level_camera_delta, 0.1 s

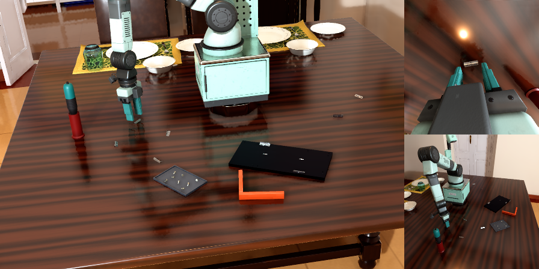R -320 916 1823, 5 100 -4, -49 0 -87, 46. Camera 947, -3 49 87, 100 6 0

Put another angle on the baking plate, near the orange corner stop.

R500506501500500500500
